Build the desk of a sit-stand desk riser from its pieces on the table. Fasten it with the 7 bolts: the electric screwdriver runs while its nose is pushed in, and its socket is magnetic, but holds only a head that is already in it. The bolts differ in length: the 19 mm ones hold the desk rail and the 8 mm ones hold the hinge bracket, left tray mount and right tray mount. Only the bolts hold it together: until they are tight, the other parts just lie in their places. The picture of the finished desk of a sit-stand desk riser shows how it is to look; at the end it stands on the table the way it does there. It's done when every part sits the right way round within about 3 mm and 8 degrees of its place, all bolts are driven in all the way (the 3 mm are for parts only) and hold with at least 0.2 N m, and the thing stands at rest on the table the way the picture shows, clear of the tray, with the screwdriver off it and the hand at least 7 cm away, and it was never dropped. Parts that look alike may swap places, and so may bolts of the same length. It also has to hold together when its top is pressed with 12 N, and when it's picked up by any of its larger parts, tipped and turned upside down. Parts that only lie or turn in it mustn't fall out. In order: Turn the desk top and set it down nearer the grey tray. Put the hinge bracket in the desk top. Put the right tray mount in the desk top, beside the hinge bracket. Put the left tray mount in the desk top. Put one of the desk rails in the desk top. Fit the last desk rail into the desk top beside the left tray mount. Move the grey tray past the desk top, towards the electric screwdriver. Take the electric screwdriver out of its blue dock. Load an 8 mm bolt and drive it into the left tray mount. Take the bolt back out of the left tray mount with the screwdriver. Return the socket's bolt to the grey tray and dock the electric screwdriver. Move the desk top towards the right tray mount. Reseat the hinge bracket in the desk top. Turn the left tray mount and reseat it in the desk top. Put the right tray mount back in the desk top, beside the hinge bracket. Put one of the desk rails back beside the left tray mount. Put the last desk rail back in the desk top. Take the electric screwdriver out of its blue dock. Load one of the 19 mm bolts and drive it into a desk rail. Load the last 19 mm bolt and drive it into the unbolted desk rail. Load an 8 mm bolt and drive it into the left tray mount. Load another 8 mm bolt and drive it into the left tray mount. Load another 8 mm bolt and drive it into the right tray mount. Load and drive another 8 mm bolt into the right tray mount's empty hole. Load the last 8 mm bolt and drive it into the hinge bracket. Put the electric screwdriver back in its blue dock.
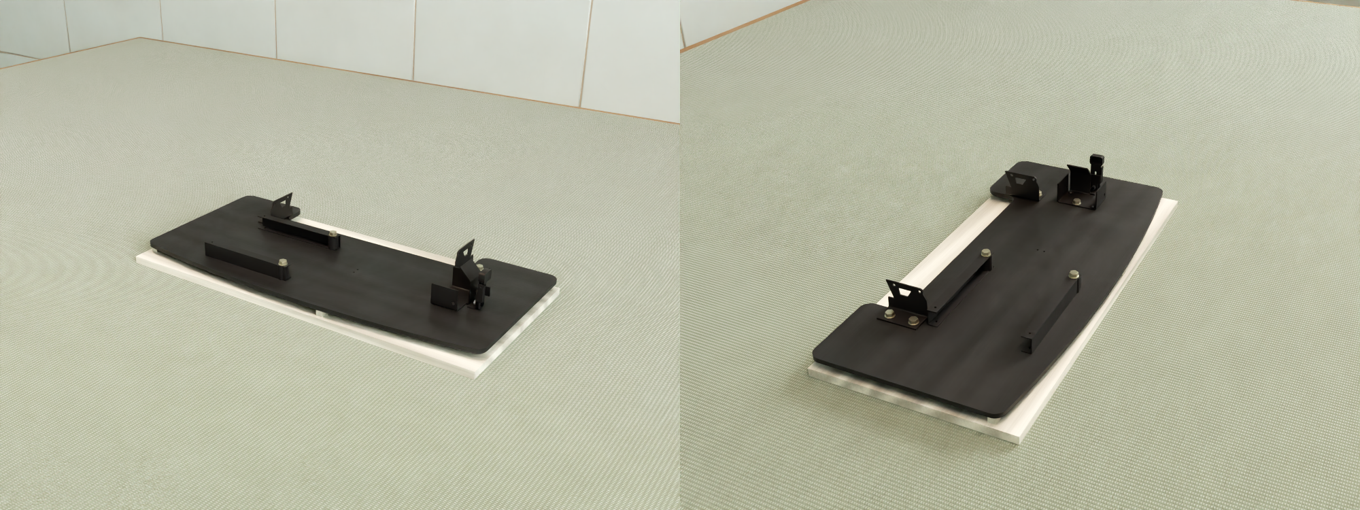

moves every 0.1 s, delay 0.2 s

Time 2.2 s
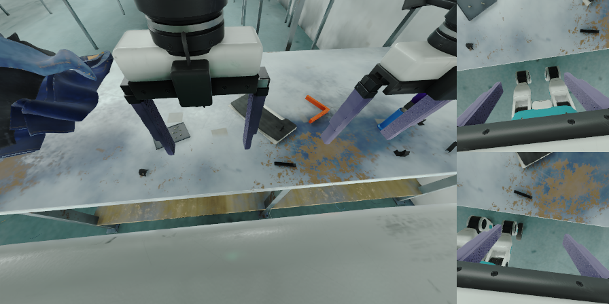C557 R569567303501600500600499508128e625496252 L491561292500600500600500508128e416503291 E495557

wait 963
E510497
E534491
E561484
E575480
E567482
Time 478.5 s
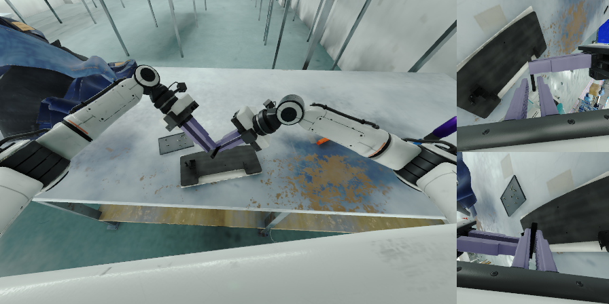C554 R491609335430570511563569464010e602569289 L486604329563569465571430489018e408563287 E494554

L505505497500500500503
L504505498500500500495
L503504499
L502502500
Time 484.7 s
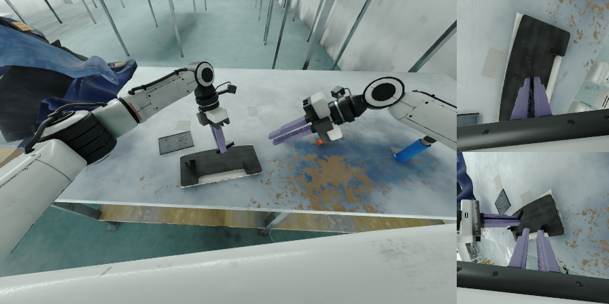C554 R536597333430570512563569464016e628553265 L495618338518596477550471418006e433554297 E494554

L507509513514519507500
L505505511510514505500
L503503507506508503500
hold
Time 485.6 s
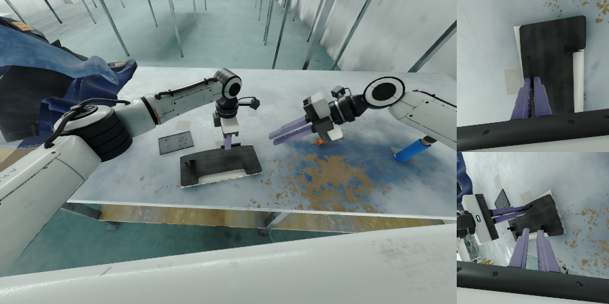C554 R536597333430570512563569464016e628553265 L499623346500600500519500402006e441552298 E494554

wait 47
L500501500
L500506500
L500511500e502502500
L500513500
L500511501
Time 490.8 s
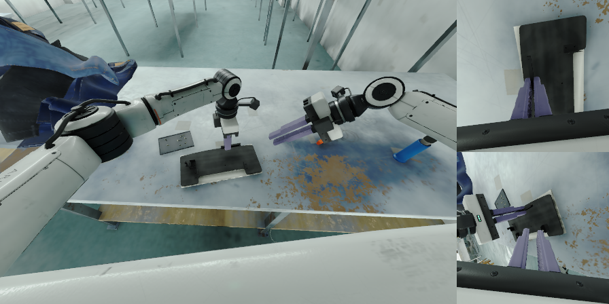C554 R536597333430570512563569464016e628553265 L499624346500600500519500402006e442552298 E494554

L500509500
L500505500
L500503500
hold
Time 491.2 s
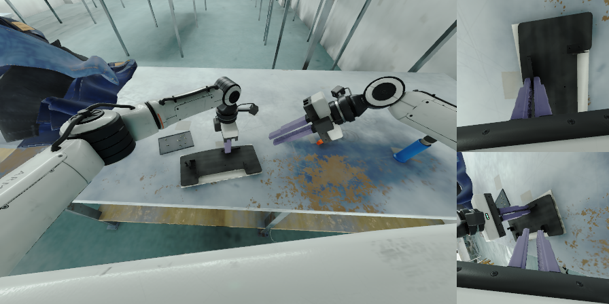C554 R536597333430570512563569464016e628553265 L499629346500600499519499402006e442554297 E494554

L500501500
L500501500
hold
hold
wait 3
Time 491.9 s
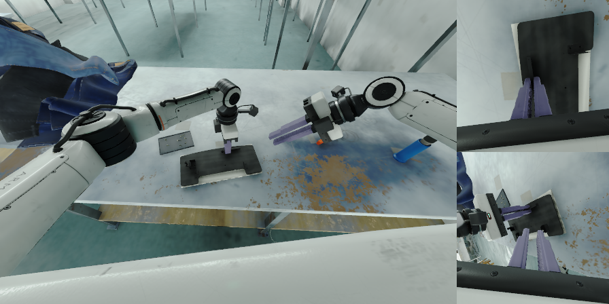C554 R536597333430570512563569464016e628553265 L499630346500600500519500402006e443554297 E494554

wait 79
L500501500500500500514
L500501500500500500509
hold
hold
hold
hold
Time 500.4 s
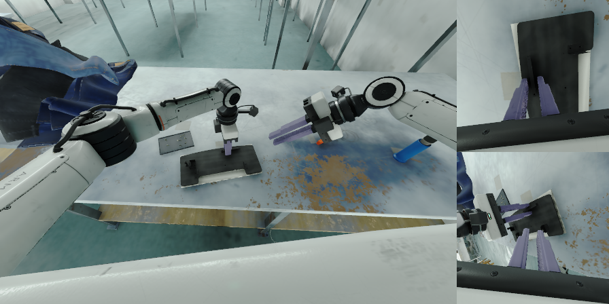C554 R536597333430570512563569464016e628553265 L499630346500600500519500402018e443554297 E494554

L500499500
L500495499
L500490500
L500487500
L500482500
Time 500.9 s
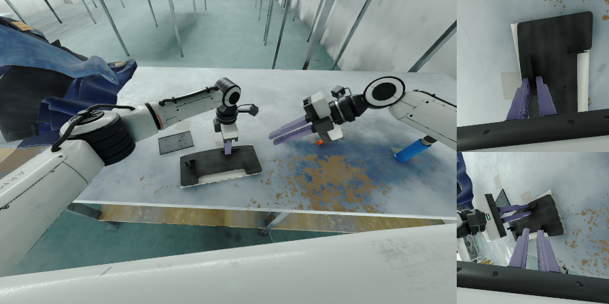C554 R536597333430570512563569464016e628553265 L499629346500600500519500402015e442554297 E494554

L499474500
L500472500
L500478500
L500486500
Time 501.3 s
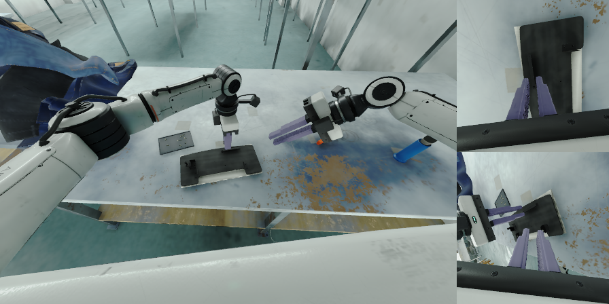C554 R536597333430570512563569464016e628553265 L498619346500600500519500402015e441550298 E494554

hold
hold
hold
L500500500
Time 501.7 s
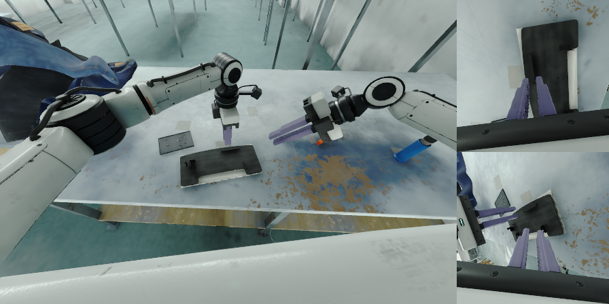C554 R536597333430570512563569464016e628553265 L499614346500600500519500402015e440547299 E494554

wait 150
R501500500 L502500500 B500500496
R504500499500501500500 L505500500500501500500 B500500490
R508500497500502500500 L509500500500502500500 B500500483
R510500496500503500500 L512500500500503500500 B500500477
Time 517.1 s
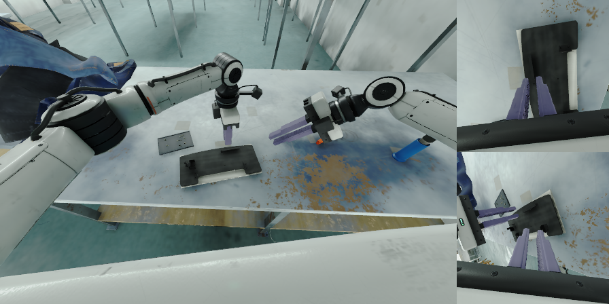C554 R537597333430570512563569464016e628553266 L499614346500600500519500402015e441547298 E494554

R512500496500503500500 L512500500500503500500 B500500471
R511500497500503501500 L512500500500503500500 B500500465
R510500497500502501500 L512499500501503500500 B500500460
R511500496500502500500 L512499499501502500500 B500500454
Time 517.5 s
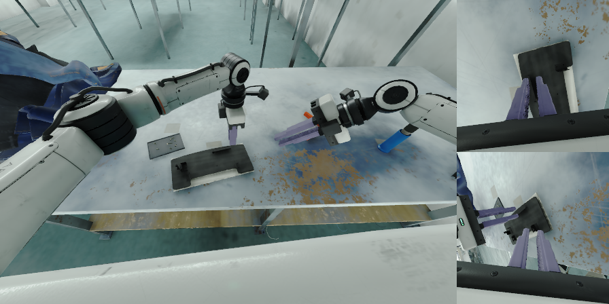C554 R541597332430570515561569462016e630550263 L504614346500600499515499401015e444547298 E494554

R511500496500503499500 L511500499500502500500 B500500449
R509500496500503500500 L512500499500503500500 B500500444
R508500497 L511500500 B500500440
R509500496500502500500 L510500500500502500500 B500500436
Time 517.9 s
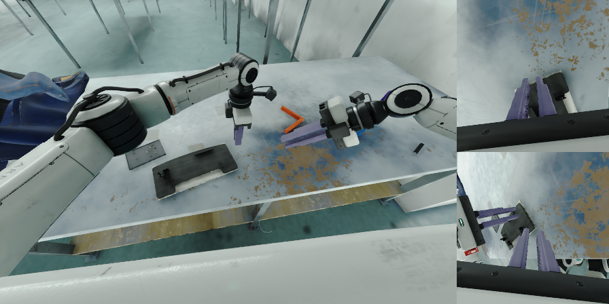C554 R546597330431570518560569459016e632547259 L509614345500600499511499401015e449546297 E494554

R508500497 L509500499500502500500 B500500432
R508500497500502500500 L509500498501502500500 B500500428
R507500497 L508500499501502500500 B500500425
R506500497500501500500 L507500500 B500500422
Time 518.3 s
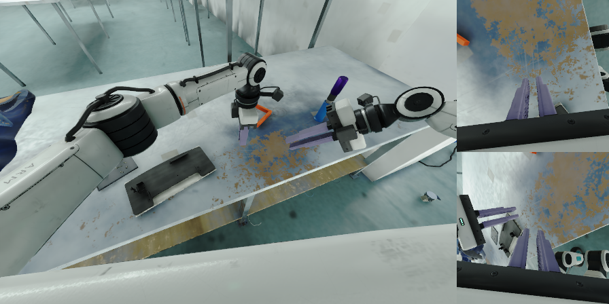C554 R549597329431570520559569458016e635543252 L513614345500600499508499400015e456546297 E494554

R505501497500501500500 L506500500500501500500 B500500420
R504500497 L505500499 B500500419
R503500498500501500500 L504500499500501500500 B500500418
R503500499 L503500500 B500500417
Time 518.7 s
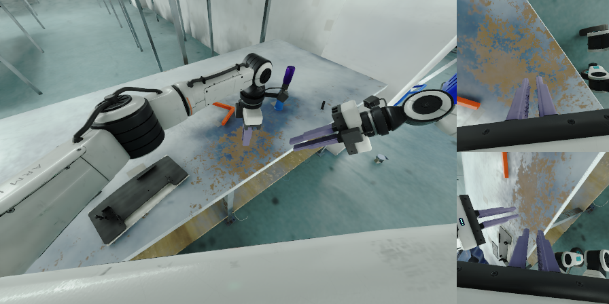C554 R552597327432570521558569457016e636540249 L516614345500600499506499400015e460546296 E494554

B500500416
R501500500 L502500500 B500500416
R500500500 L501500500 B500500417
R499500500 L499500500 B500500419
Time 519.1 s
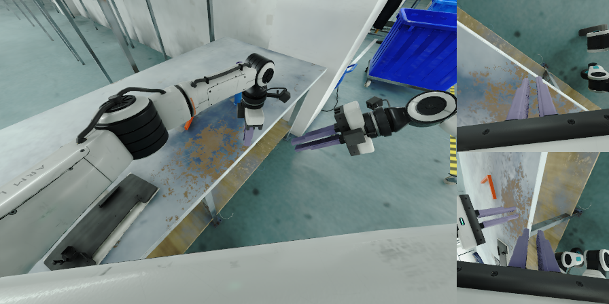C554 R553597327432570522557569456016e635538252 L517614345500600499505499400015e459545294 E494554

R498500501 L497500500 B500500421
R497500501 L497500501e494497502 B500500423
R497500501e499502504 L497500501 B500500425
R497500502500499500500 L496499501500499500500 B500500428
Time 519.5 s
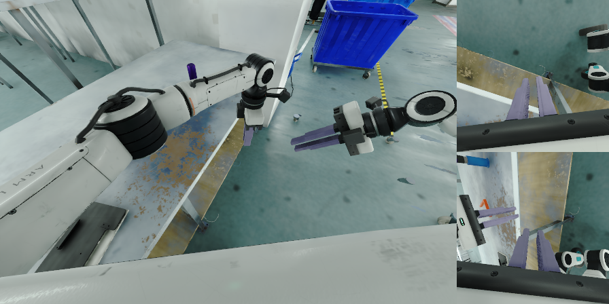C554 R553597327432570522557569456016e636539248 L517614345500600499505499400015e461546296 E494554

R496499502 L494500500 B500500431
R494501502499499500500 L493501500500498500500 B500500435
R493500503499498500500 L493499501 B500500439
R493500503500498500500 L492499501501498500500 B500500444
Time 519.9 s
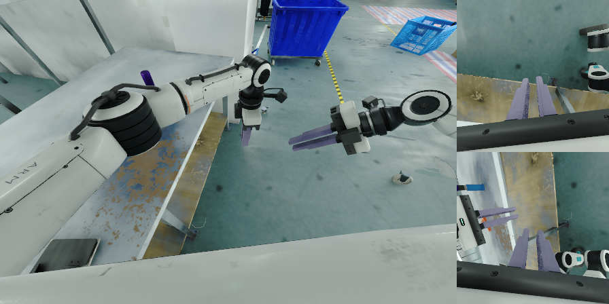C554 R551597328432570521557569457016e634540253 L515615345500600499506499400015e457544296 E494554

R492500503500498500500 L491500501 B500500449
R491500503500498500500 L490501501500498499500 B500500454
R491500504500498500500 L489501501499497499500 B500500459
R491500504500497499500 L489500501500498500500 B500500465
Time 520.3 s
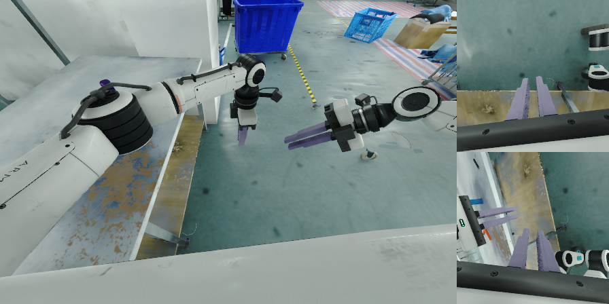C554 R547597329431570518559569458016e634544256 L511615345500600500509500400015e453545297 E494554

R490500504500497499500 L489499500500498500500 B500500471
R489500504500498500500 L488500500500497500500 B500500477
R489500503500498500500 L488500501500497500500 B500500483
R489500504500497500500 L488500501500497500500 B500500489
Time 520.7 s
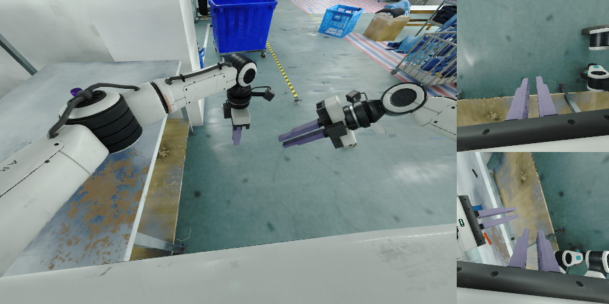C554 R543597331431570516561569460016e632548259 L506614346500600500513500401015e448545298 E494554

R488500504500497500500 L487500500500497500500
R489500503500497500500 L487500500 B505500500
R491500503 L490500500499498500500 B516500501
R495501503500499500500 L494501501 B528500500
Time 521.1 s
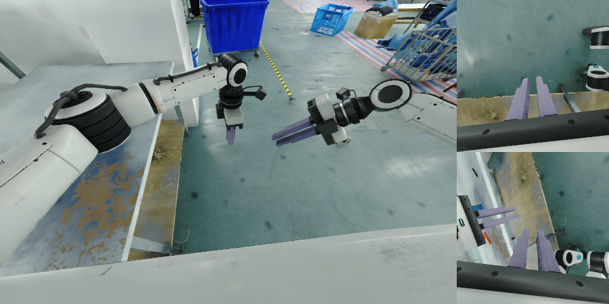C554 R538597333430570513562569463016e630552263 L501615346500600500518500402015e443546299 E494554

B539500499
R499501501 L499501500500500500500 B548500500
B555500500
L500501501 B560500500
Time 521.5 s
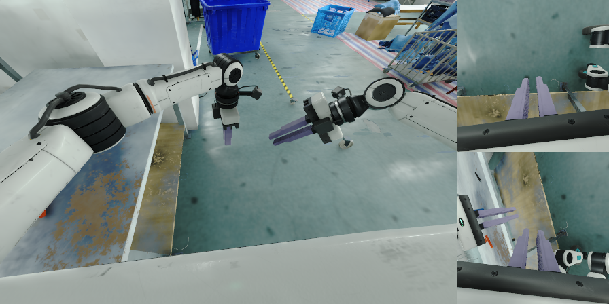C554 R537597333430570512563569464016e629553263 L499614346500600500519500402015e441546296 E494554

B563500500
B564500500
B562500500
B557500500
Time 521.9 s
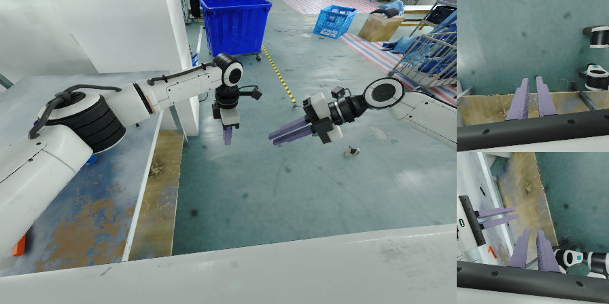C554 R536597333430570512563569464016e629554261 L499615346500600500519500402015e441546295 E494554

B551500500
B543500500
B533500500
R500499499 B522500500
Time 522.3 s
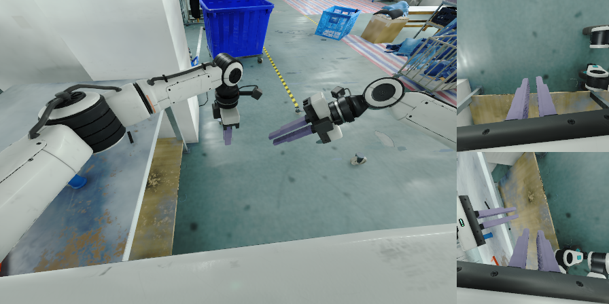C554 R536598333430570512563569464016e628554262 L499615346500600499519499402015e441546296 E494554

B510500500
hold
hold
hold
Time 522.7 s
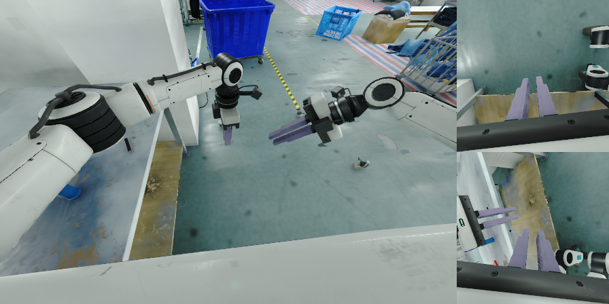C554 R536598333430570512563569464016e628554265 L499615345500600499519499402015e441546298 E494554

hold
hold
hold
hold
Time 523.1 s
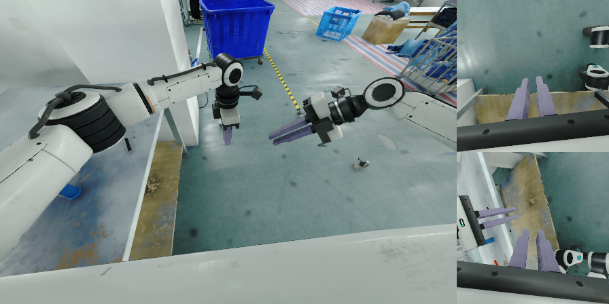C554 R536597333430570512563569464016e628554265 L499615346500600500519500402015e441546299 E494554

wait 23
L497500500500501500505
L488501501500504500500
L478502503500507500506
L467503503500510500500
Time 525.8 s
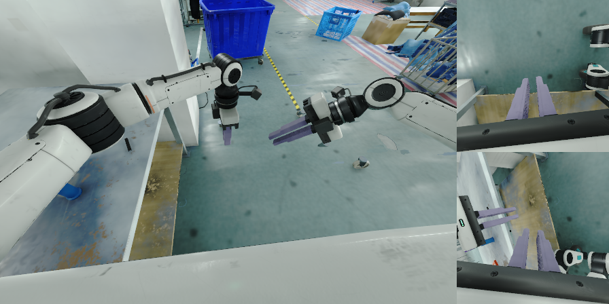C554 R536597333430570512563569464016e628554265 L498615346500600500518500402015e440546299 E494554

L459504503500513500504
L456506504499514500500
L455506504499514500504
L454505503500514500500e466498491
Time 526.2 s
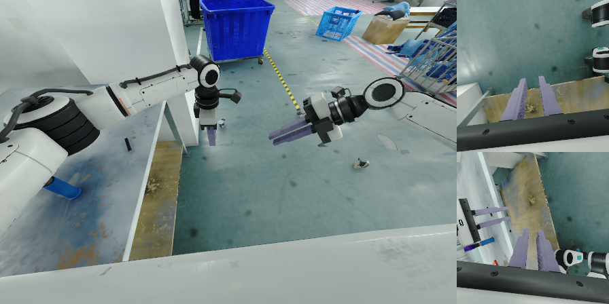C554 R536597333430570512563569464016e628554265 L482616347500600500501500400025e428547298 E494554

L454504503500514500504
L454504503500514500500
L455504503500515500504
L455504504500515500500
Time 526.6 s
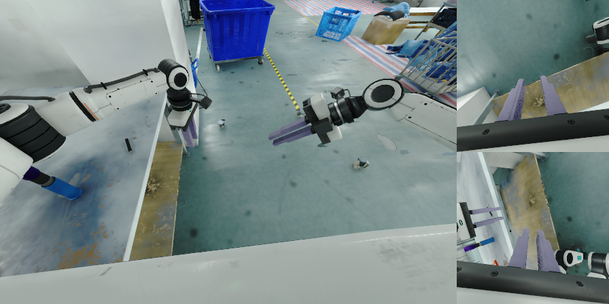C554 R536598333430570512563569464016e628554265 L464619349500600500482500402033e413548294 E494554

L455505504499514500504
L454505503499514501500
L453504503500514501503
L452504504501514500500e481496489
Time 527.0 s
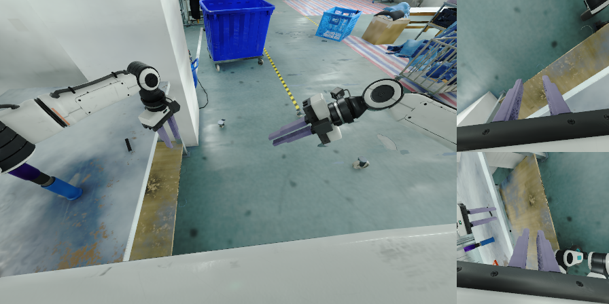C554 R536598333430570512563569464016e628554265 L442621351500600499458499409041e402548289 E494554

L452504505500515500500
L453502505500515500500
L455502504500514500500
L455504504500514500500
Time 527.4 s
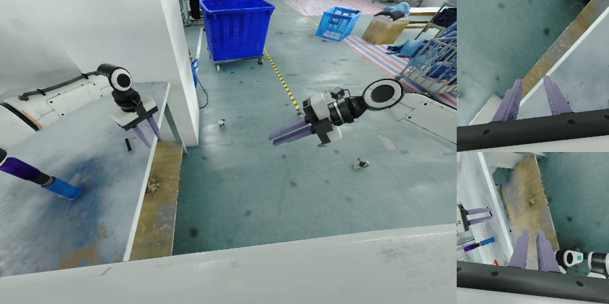C554 R536598333430570512563569464016e628554265 L420623353500600499438499421044e394547284 E494554

L455505504500514500500
L457505504501514501500
L461504504501513501500
L469503503500510501500
